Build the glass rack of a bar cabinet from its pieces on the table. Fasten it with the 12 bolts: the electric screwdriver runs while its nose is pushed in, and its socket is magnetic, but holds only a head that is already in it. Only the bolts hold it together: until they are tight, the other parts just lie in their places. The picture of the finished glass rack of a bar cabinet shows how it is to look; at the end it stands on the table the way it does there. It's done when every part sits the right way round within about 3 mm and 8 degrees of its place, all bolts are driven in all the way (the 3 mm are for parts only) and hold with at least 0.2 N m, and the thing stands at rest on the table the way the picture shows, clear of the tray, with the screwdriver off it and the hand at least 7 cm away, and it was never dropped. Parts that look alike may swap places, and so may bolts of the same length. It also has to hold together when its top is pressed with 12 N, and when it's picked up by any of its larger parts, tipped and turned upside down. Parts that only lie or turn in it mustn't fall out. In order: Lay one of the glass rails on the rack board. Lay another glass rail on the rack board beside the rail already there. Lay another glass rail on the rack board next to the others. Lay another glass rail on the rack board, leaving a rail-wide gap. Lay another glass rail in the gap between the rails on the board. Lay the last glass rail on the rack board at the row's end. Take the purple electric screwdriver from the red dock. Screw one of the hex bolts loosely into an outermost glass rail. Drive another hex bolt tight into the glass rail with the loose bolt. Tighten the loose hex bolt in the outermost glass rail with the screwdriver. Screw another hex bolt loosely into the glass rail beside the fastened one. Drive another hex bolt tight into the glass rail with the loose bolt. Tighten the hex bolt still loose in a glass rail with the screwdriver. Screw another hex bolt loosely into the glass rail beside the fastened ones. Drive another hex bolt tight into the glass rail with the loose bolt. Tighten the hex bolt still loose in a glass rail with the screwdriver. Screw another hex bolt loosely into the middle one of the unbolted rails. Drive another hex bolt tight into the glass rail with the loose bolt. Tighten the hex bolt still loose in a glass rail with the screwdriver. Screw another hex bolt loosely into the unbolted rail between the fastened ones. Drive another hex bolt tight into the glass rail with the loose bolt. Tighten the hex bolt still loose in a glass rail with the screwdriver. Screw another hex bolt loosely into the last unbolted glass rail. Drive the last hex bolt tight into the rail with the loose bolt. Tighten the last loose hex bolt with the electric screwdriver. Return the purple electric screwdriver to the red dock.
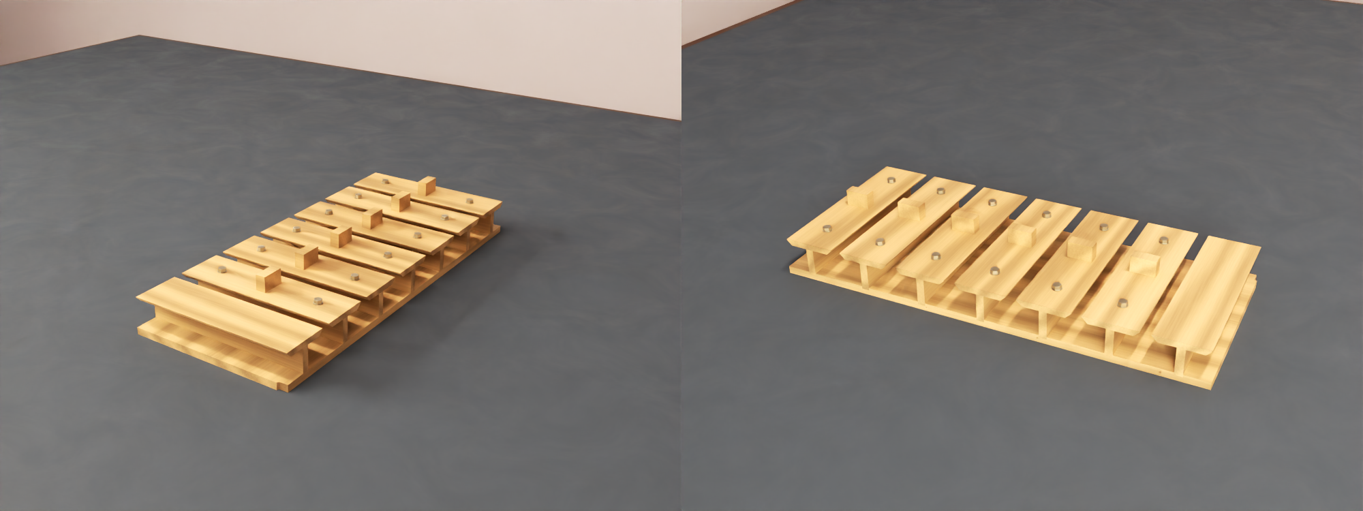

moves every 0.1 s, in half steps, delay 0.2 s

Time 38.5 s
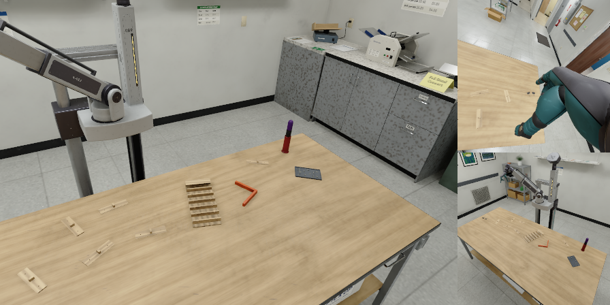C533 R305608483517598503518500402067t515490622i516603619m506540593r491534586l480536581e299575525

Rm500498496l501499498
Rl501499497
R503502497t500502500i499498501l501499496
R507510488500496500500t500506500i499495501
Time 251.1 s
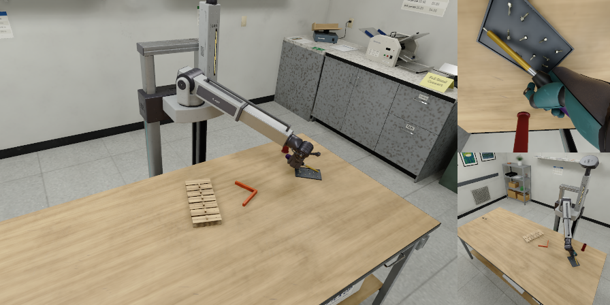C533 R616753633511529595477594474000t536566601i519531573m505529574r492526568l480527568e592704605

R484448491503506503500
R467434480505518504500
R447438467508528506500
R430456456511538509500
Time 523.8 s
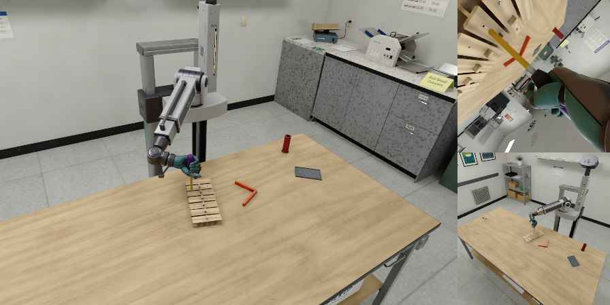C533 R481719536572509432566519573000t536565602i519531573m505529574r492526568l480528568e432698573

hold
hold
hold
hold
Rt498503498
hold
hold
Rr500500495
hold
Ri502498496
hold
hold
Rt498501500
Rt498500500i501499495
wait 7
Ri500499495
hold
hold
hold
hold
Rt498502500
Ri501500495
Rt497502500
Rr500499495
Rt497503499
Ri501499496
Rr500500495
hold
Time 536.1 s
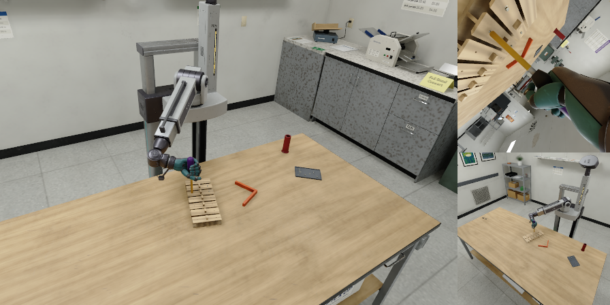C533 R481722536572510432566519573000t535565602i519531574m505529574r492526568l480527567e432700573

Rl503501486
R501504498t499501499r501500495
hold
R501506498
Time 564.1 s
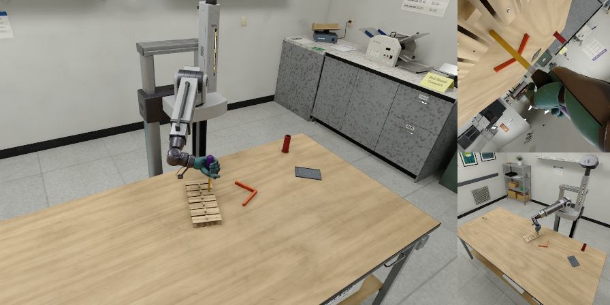C533 R504722542577510437560522577000t536566601i519531574m505529574r492526568l480528567e450698576

hold
Rt498502500
hold
hold
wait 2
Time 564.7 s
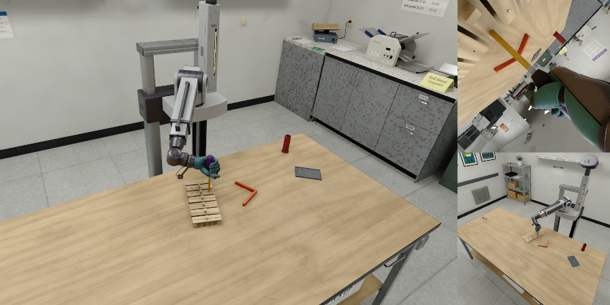C533 R504722542577510437560522577000t536565601i519531574m505529574r492526568l480528567e450698576

Rt498502499
hold
hold
hold
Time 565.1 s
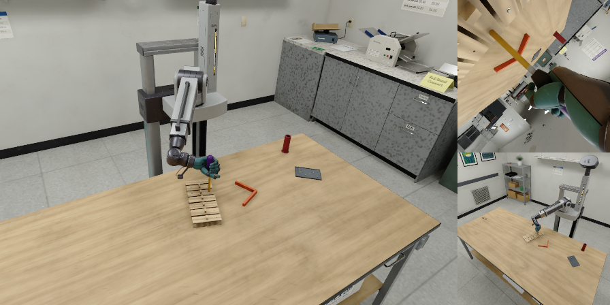C533 R504722542577510437560522577000t536565601i519531574m505529574r492526568l480528567e450698576

hold
hold
hold
hold
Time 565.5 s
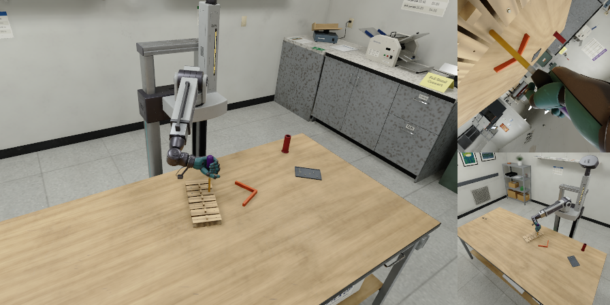C533 R504722542577510437560522577000t536565601i519531574m505529574r492526568l480528567e450698576

hold
hold
Rt499502499
hold
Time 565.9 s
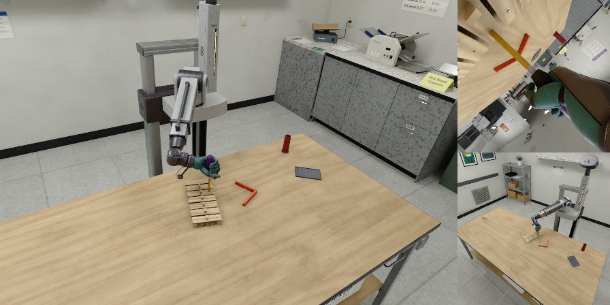C533 R504722542577510437560522577000t536565601i519531574m505529574r492526568l480528567e450698576

hold
R501500498
R501502498
R501506498
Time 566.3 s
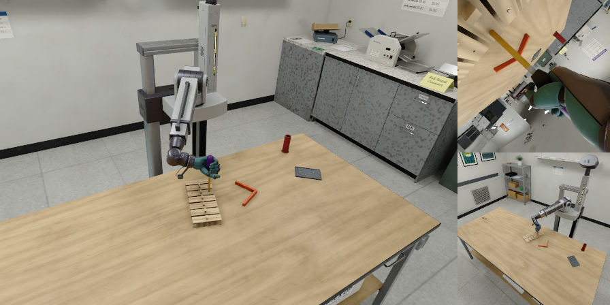C533 R504722542577510437560522577000t536565601i519531574m505529574r492526568l480528567e450698576

R501508498
R501508498
R501508498l502501486
hold
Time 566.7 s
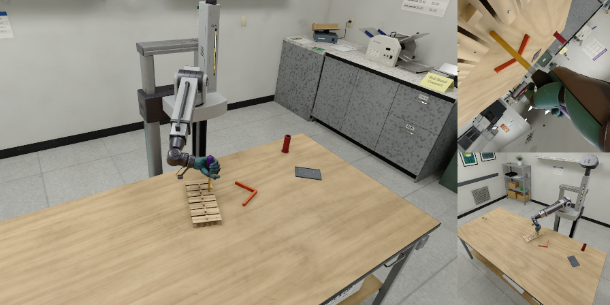C533 R504723542577511437559522577000t536565601i519531574m505529574r492526568l480527567e451699575

hold
hold
R501506498
hold
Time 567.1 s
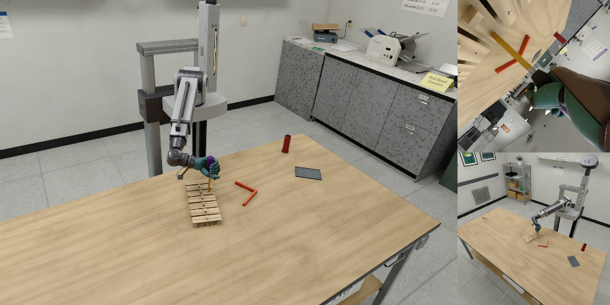C533 R504723542577512437559522577000t536565601i519531574m505529574r491526568l480527567e451699575

hold
hold
R498506499t498502500
hold
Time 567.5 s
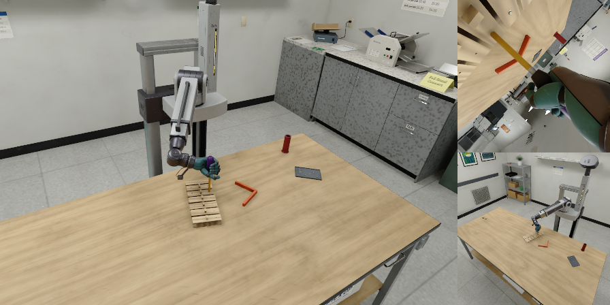C533 R504724542577512437559522577000t536565601i519531574m505529574r491526568l480527567e451699575

hold
R501506498r501500495
Ri502499495
Rt498503498
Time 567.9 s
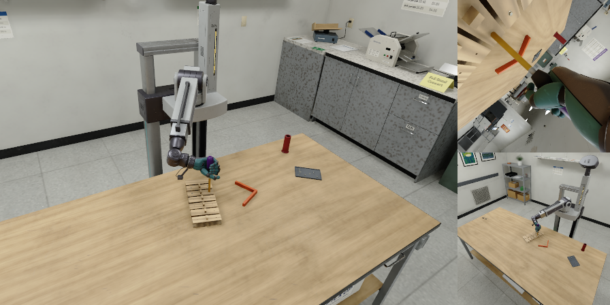C533 R504724542577512438559522578000t536565603i519532574m505529574r491526569l480528568e451699575

Rt497503498
hold
Ri501499494
Rr500499494
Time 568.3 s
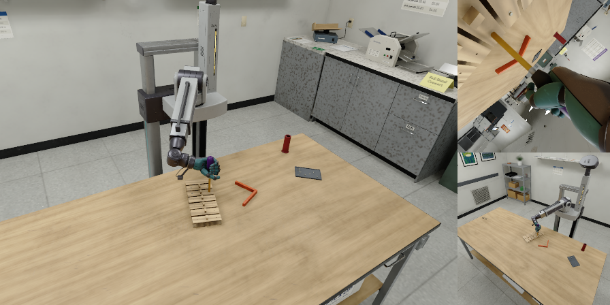C533 R504724542577512437559522577000t536565602i520532574m505529574r492526569l480528568e451699575

Rl502500485
hold
hold
Rl503501485
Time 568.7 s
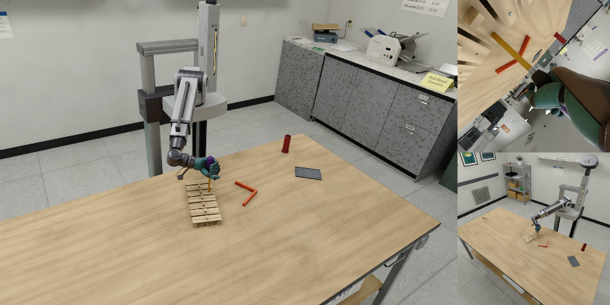C533 R504724542577512437559523577000t535565602i519532574m505529574r492526568l479527567e451699575

hold
Rt498502498r500500494
hold
hold
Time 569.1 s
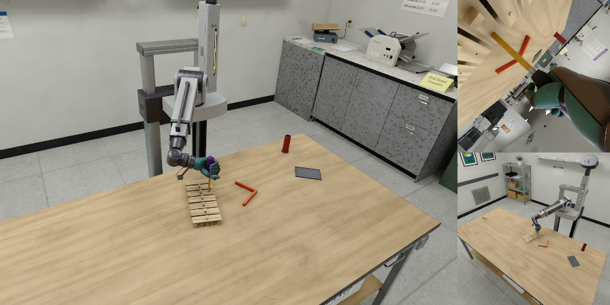C533 R504724542577512437559523577000t535565602i519532574m505529574r492526568l480527567e451699575

Ri500499494
hold
Rt499502500
Ri501499494
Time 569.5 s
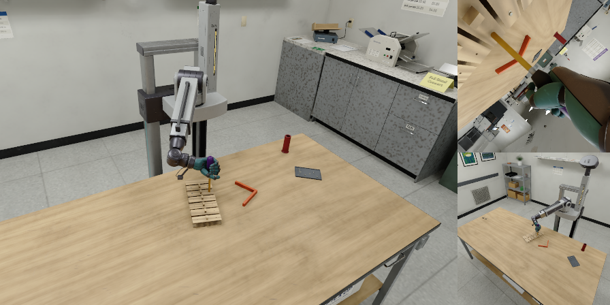C533 R504724542577512437559523577000t535566601i519532574m505529574r492526568l480527567e451699575

hold
hold
Rr500501494
hold
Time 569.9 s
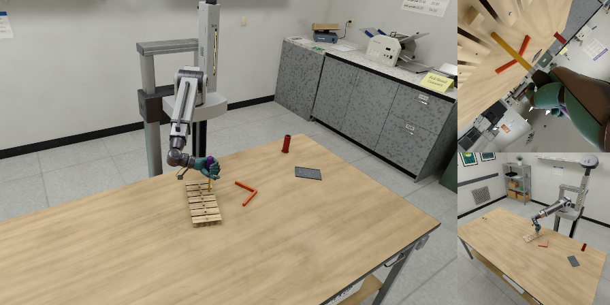C533 R504724542577512437559523577000t536565602i519532574m505529574r492526568l480527567e451699575

hold
hold
hold
hold
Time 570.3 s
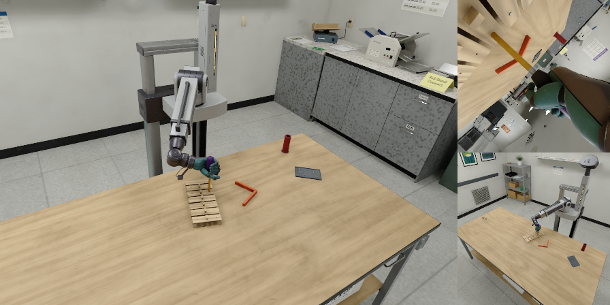C533 R504724542577512437559523577000t536565602i519532574m505529574r492526568l480527567e451699575

hold
hold
hold
hold
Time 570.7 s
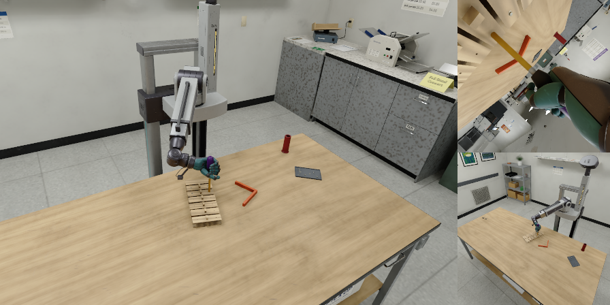C533 R504724542577512437559523577000t536565601i519531573m505529574r492526568l480528567e451699575

Ri502499494
hold
Rr501500494
hold
hold
hold
Ri501499494r500500494
Rt498502498
hold
hold
hold
hold
Rt498501500
Ri500499493
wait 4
Rt499502500
R506502500498500504500i501499494
R512500503496500509500
R522502505495500517500r500500494
R530508506494502526500
R533512505492502529500
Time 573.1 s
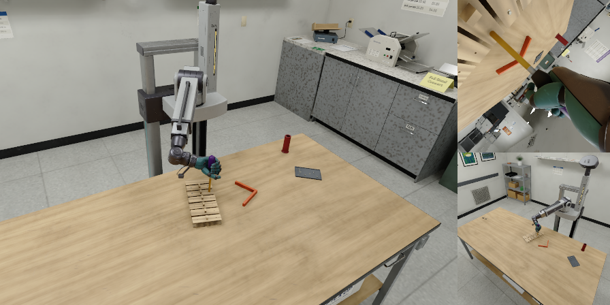C533 R506724543576516437557529577000t536565602i519531573m505529574r492526568l480528567e454696577

R533514505491504531500
R530516506491504531500
R526518504492504529500t498502499
R521514502495504522500
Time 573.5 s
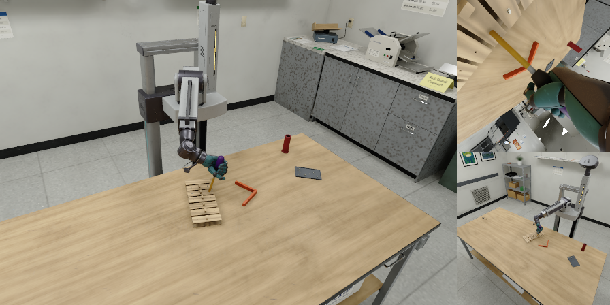C533 R513727544569529434550546573000t536565602i519531573m505529574r492526568l480528567e464689581

R514508502496504516500
R506502500
R503496499
R500488500501500503500
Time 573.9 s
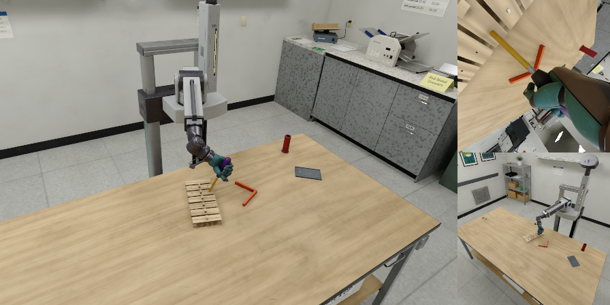C533 R516729545564534431546554570000t536565602i519531573m505529574r492526568l480528567e470687584

R500482500
Rt498502498
R501496498
R501500498500500500500
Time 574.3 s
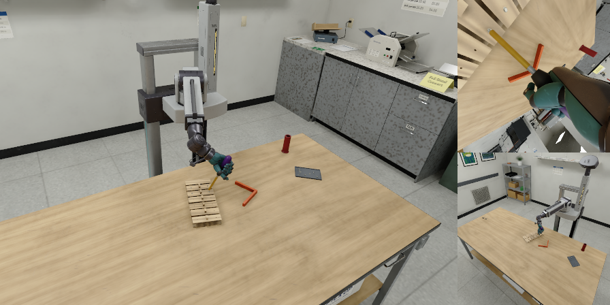C533 R516727545563535431546555570000t536565602i519531573m505529574r492526568l480528567e470685584

Ri502499494
hold
hold
Rt498502500i501499494
hold
hold
Rl503500484
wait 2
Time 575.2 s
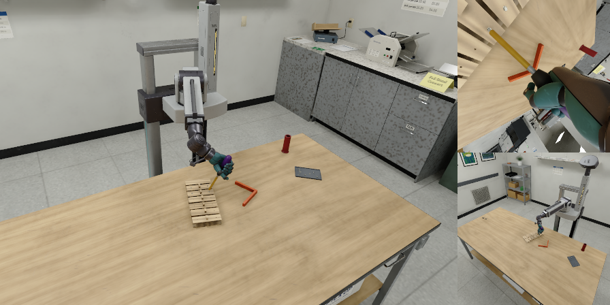C533 R516727545563535431546555570000t536565602i519531573m505529574r492526568l480528567e470685584

hold
Rr499500494l502501485
hold
hold
hold
Ri500499494r500500494
hold
hold
hold
Rl503501486
hold
hold
hold
Rt499502498
Ri501499495
hold
hold
hold
Rt498501500r500500495
Rl502501487
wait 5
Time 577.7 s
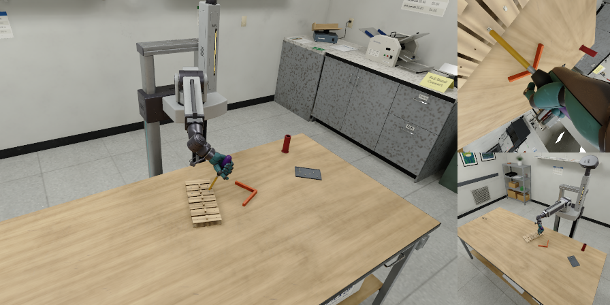C533 R516727545563535431546555570000t536565601i519531573m505529574r492526568l480528568e470685584

Rt499501500
Ri501499495
hold
hold
Rr501500494
hold
hold
hold
Rr500500494
Rt498502500
Rr499500494
hold
hold
hold
hold
Rt498502498
hold
hold
Rt498502499
Rr500501494
hold
hold
Rl503501487
hold
hold
hold
Rr500500494
Rl502501488
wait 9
Rl502501487
hold
hold
hold
Rt498503499
hold
hold
R501490498r499500494
R503468497499496502500t498502499
R512452498492488508500
R524448504482476516500i500499495
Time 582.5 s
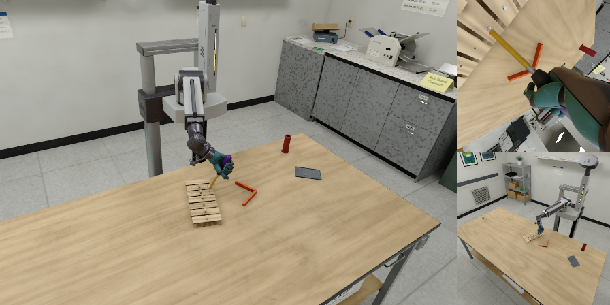C533 R517724545564535432545555570000t536566601i519531574m505529574r491526568l480528568e471682584

R533456509473466523500
R537472515472462525500
R538488518472460525500r500500494
R537496522472458525500
